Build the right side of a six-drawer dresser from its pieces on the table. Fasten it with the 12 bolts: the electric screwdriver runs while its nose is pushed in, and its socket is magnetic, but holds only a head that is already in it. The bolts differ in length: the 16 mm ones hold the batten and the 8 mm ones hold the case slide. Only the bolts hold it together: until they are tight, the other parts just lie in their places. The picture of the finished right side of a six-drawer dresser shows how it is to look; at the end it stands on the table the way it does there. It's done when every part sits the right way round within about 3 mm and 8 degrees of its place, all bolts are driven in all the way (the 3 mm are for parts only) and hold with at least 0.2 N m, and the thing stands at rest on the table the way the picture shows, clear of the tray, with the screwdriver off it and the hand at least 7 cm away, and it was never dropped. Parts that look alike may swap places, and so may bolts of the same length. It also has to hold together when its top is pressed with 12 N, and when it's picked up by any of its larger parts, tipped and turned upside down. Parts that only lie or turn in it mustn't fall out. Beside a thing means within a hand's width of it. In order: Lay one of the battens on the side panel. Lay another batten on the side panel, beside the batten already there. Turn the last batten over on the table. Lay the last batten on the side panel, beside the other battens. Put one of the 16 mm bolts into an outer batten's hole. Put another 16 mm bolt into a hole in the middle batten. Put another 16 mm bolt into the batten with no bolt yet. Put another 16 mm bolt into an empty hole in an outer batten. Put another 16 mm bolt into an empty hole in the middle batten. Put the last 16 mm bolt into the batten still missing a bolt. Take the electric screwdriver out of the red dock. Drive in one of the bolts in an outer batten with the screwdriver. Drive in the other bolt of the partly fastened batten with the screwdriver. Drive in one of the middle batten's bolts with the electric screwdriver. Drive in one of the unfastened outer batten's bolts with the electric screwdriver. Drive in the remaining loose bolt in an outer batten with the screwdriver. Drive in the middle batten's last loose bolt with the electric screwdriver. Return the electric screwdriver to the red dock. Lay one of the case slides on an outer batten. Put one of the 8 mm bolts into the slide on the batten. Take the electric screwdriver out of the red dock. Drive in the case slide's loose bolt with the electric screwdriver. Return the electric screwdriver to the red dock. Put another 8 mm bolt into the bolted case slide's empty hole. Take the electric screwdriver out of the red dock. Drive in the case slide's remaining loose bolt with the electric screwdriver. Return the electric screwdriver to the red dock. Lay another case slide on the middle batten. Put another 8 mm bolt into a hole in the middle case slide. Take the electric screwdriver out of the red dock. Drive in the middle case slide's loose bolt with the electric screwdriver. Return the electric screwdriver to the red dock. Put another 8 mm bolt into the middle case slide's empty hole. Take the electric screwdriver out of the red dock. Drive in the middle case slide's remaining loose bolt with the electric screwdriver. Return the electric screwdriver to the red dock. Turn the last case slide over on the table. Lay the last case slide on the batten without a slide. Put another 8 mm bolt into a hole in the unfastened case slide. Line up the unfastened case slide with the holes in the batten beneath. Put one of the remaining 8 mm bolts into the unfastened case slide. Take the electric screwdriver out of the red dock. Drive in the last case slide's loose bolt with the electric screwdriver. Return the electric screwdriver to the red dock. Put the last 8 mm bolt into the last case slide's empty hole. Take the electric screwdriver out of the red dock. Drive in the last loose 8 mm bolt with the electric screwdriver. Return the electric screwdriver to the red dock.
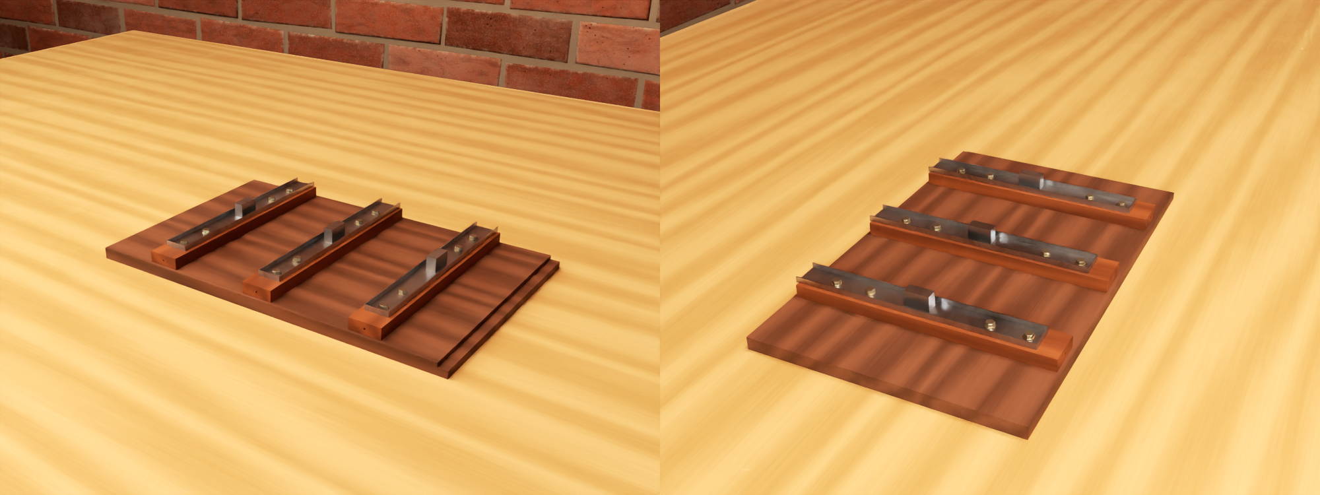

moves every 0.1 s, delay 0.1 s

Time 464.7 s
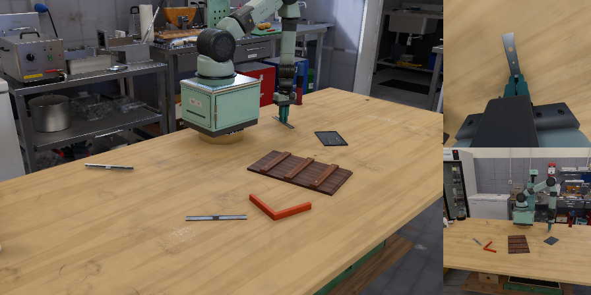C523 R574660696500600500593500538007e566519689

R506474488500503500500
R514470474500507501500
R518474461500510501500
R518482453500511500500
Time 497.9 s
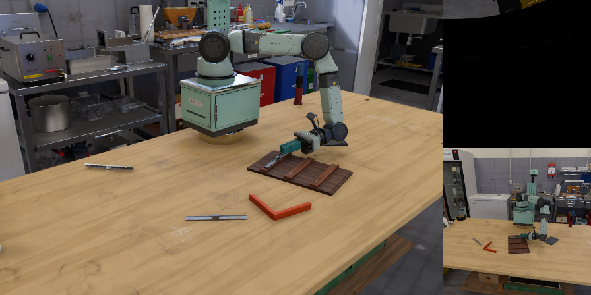C523 R558651593410515460540498409005e589566636

R500501500
R499501500
R499501500
R500501500
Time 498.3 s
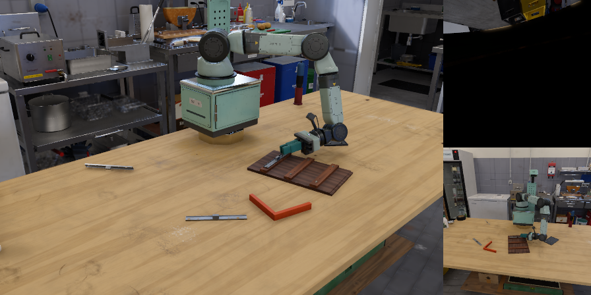C523 R558651593410515460540498409005e589566636

hold
hold
R500501500
hold
R500501500
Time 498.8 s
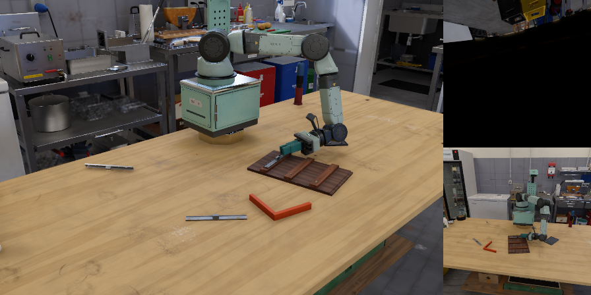C523 R558652593410515460540498409005e589567635

hold
R500501500
hold
hold
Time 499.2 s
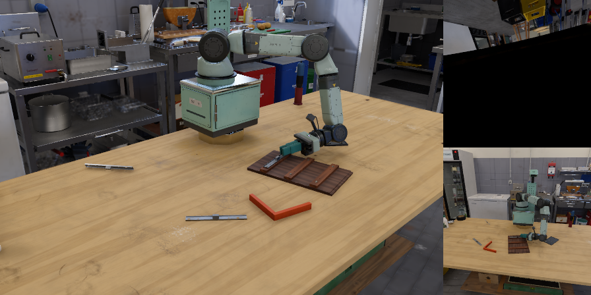C523 R558652593410515460540498409005e589567635

R500501500
hold
hold
R500501500
hold
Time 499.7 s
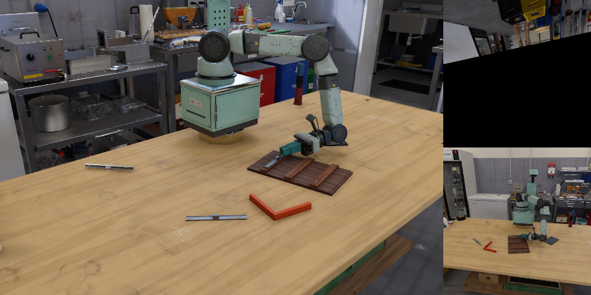C523 R558652593410515460540498409005e589567635

hold
hold
R500501500
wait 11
R500501499501500499500
hold
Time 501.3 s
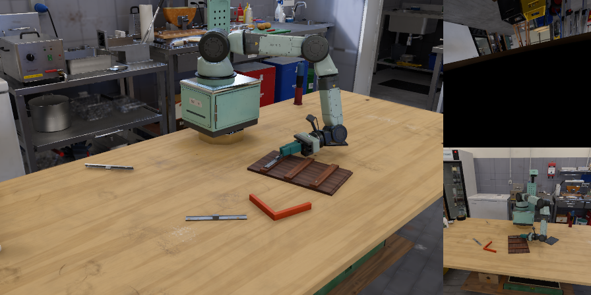C523 R558653593410515460540498408005e589567635

hold
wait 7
R500500500
hold
hold
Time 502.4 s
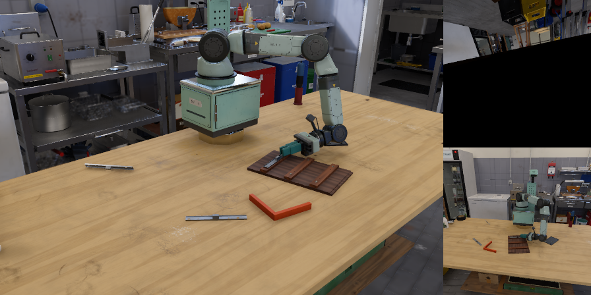C523 R558653593410516460540498409005e589567635

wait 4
R500501500499499500500
hold
hold
hold
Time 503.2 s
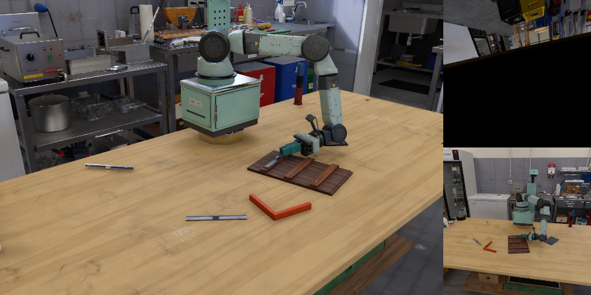C523 R558653593410515459541498409005e589567636

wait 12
Re498498491
R500501500500500499490
R500501501
R500501501500500500514
R500501501500500500511
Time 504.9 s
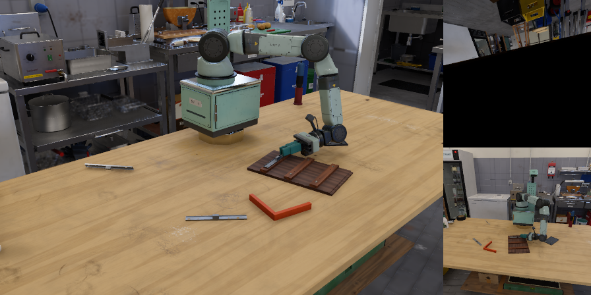C523 R558653593410516459541497409005e589567634

hold
hold
hold
hold
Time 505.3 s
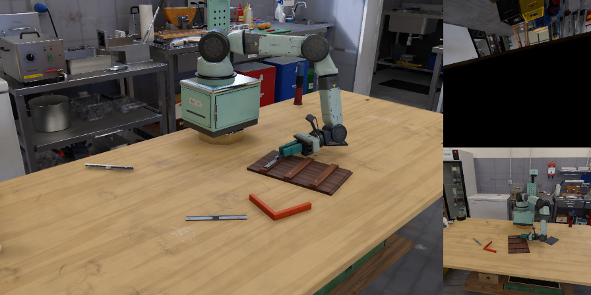C523 R558653593410516459541497409016e589567634

R499499500
R499498500
R499497500
R500496499
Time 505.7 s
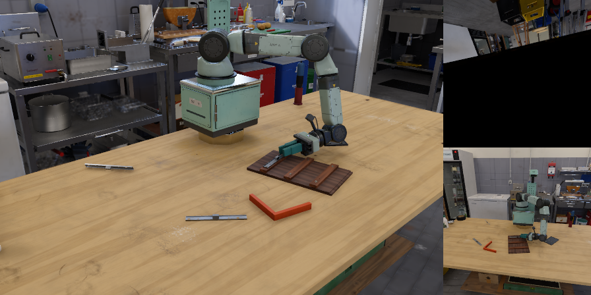C523 R558652593410516459541497409016e589566634

R501495499500500500510
R501495500
R501497500
hold
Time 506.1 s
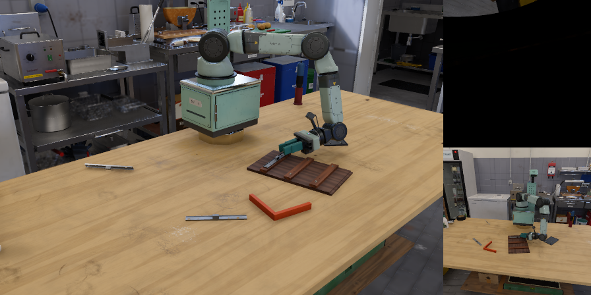C523 R558650593410516459541497409026e589564634

hold
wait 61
R500494500
R501483500
R502470502499499499500
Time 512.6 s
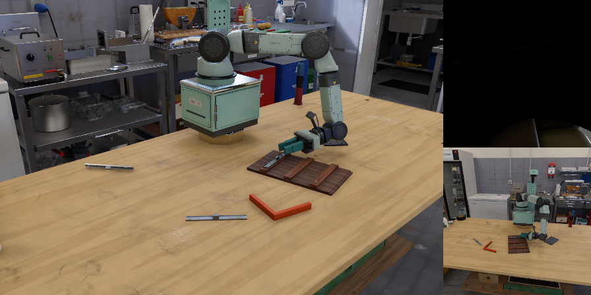C523 R558648593410516459541497409026e588561634

R504459506498498497500
R506454513496497493536
R509455519495495490500
R513457524493494487500
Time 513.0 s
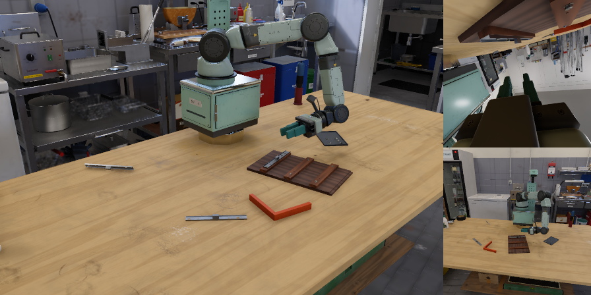C523 R560631597413521455544490411026e585539642

R517464527492493484500
R521470529493493481500
R523474533494494480500
R524478536494494479500
